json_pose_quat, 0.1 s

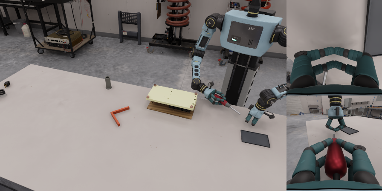R 361 47 60, 12 98 -16, 99 -12 0, 5, tips 20 -11 129, 19 11 129, -19 6 127, -19 -7 128. L 392 244 16, -2 -19 -98, 99 10 -4, 0, tips 19 5 109, 19 -6 109, -19 -4 108, -19 4 108. Base. Camera 1558 374 929, -62 -52 -59, -65 76 0
{"right": {"position": [0.361, 0.047, 0.060], "rotation": [0.431, -0.569, -0.505, -0.485], "gripper": 0.005, "thumb": [0.020, -0.011, 0.129], "index": [0.019, 0.011, 0.129], "middle": [-0.019, 0.006, 0.127], "ring": [-0.019, -0.007, 0.128]}, "left": {"position": [0.392, 0.244, 0.016], "rotation": [0.057, 0.667, 0.738, -0.079], "gripper": 0.000, "thumb": [0.019, 0.005, 0.109], "index": [0.019, -0.006, 0.109], "middle": [-0.019, -0.004, 0.108], "ring": [-0.019, 0.004, 0.108]}, "base": [0.000, 0.000, 0.000]}

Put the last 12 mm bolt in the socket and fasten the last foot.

{"right": {"gripper": 0.000, "thumb": [0.019, -0.001, 0.125], "index": [0.019, -0.005, 0.122], "middle": [-0.019, -0.004, 0.122], "ring": [-0.019, 0.004, 0.123]}, "left": {"position": [0.385, 0.240, 0.017], "rotation": [0.066, 0.741, 0.663, -0.079], "thumb": [0.019, 0.003, 0.108], "index": [0.019, -0.002, 0.106], "middle": [-0.019, -0.003, 0.107], "ring": [-0.019, 0.003, 0.107]}}
